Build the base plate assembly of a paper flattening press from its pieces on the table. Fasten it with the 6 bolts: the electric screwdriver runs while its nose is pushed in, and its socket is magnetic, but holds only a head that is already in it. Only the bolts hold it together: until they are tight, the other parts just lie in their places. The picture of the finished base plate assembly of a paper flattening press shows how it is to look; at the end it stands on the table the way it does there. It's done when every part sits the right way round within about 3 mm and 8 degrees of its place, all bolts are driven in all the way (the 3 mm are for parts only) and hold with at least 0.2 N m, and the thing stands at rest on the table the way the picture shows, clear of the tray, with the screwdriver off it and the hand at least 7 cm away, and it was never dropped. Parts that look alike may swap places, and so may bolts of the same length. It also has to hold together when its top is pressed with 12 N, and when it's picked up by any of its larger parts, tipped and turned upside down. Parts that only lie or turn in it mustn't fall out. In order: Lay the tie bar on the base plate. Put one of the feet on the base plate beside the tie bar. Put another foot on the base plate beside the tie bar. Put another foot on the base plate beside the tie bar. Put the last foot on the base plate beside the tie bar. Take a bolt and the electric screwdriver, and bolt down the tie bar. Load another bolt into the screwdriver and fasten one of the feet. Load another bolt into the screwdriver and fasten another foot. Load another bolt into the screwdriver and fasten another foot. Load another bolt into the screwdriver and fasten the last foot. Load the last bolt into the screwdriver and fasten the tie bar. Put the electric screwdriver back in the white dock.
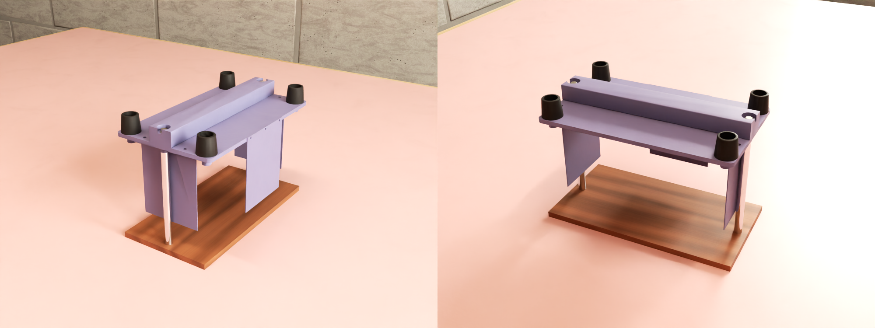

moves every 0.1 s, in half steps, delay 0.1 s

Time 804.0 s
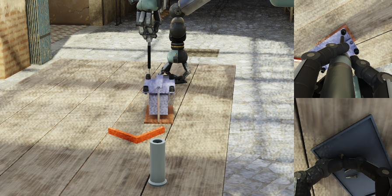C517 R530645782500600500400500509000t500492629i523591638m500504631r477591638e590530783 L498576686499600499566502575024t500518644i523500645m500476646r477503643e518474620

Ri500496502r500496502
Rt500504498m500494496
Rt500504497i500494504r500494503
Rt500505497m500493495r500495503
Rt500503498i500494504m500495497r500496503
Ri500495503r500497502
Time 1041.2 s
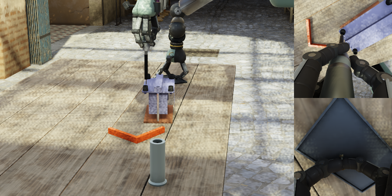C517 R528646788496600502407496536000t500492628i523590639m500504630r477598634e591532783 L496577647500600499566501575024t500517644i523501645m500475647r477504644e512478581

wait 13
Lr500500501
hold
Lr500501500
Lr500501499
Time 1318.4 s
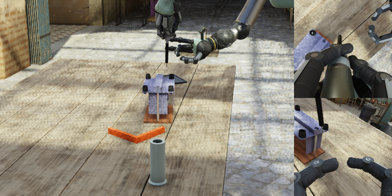C517 R530602722414523455449464578012t500484629i523602629m500514631r477603629e630529788 L515575684503596529580481557024t500515644i523506643m500474648r477506643e510486592

R550438487 L482498402479486497500
R539450487 L484498403479486497500
R527468492 L485492407480486498500
R515482495 L485492410480486498500e510478466
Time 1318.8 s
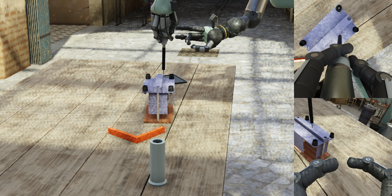C517 R538592720414523455449464578012t500484629i523602629m500514631r477603629e633518790 L511575663502599515573488567024t500515644i523506643m500474648r477506643e511483582

L485496413482486499500
L486498421483488501500e512468478
L489504438486492501500e510468490
L493508461490494499500
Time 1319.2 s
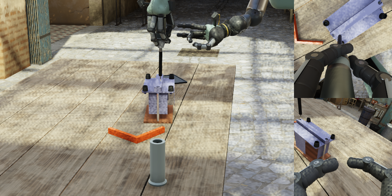C517 R539591720414523454449464578012t500484629i523602629m500514631r477603629e633517791 L507575646502600503566496575024t500515644i523506643m500474648r477506643e513477576

L497510483
L498504496
L501500499
hold
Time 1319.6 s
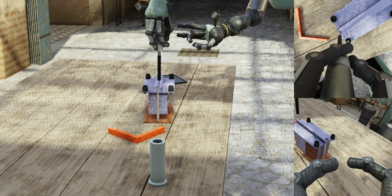C517 R539591720414523454449464578012t500484629i523602629m500514631r477603629e633517791 L507577645503600501565497576024t500515644i523506643m500474648r477506643e513477576

hold
hold
hold
hold
hold
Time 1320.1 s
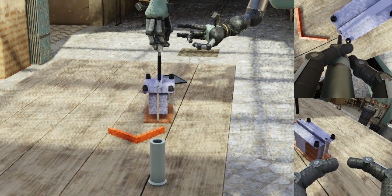C517 R539591720414523454449464578012t500484629i523602629m500514631r477603629e633517791 L507577645503600501565497576024t500515644i523506643m500474648r477506643e513477576

hold
hold
hold
hold
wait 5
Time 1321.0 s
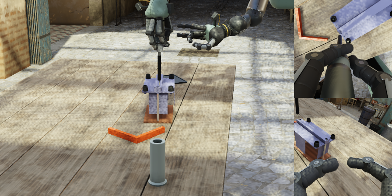C517 R539591720414523454449464578012t500484629i523602629m500514631r477603629e633517791 L507577645503600501565497576024t500515644i523506643m500474648r477506643e513477576

hold
hold
hold
hold
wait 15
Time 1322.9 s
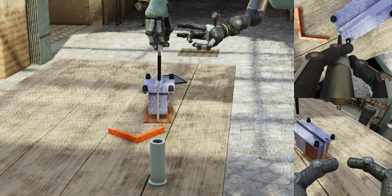C517 R539591720414523454449464578012t500484629i523602629m500514631r477603629e633517791 L507577645503600501565497576024t500515644i523506643m500474648r477506643e513477576

hold
hold
hold
hold
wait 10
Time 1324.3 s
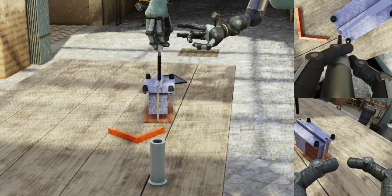C517 R539591720414523454449464578012t500484629i523602629m500514631r477603629e633517791 L507577645503600501565497576024t500515644i523506643m500474648r477506643e513477576

hold
hold
hold
hold
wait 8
